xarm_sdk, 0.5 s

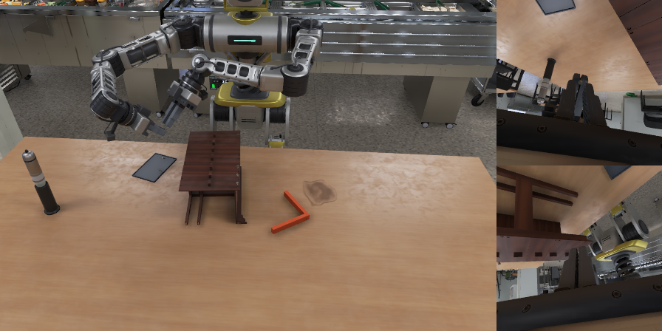R 414 -240 218, -49 51 -70, -72 -69 0, 2. L 393 -221 240, 49 -51 -71, 73 69 0, 12. Base. Camera 1437 143 888, -79 -8 -61, -9 100 -1
right.set_servo_cartesian([414.0, -240.3, 217.8, -179.9, 45.2, -46.2])
right.set_gripper_position(13)
left.set_servo_cartesian([393.5, -220.6, 240.3, 179.8, 45.0, 133.3])
left.set_gripper_position(93)
base.move(0.0, 0.0, 0.0)

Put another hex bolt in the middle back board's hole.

right.set_gripper_position(2)
left.set_servo_cartesian([399.3, -224.5, 233.4, 179.8, 45.0, 133.4])
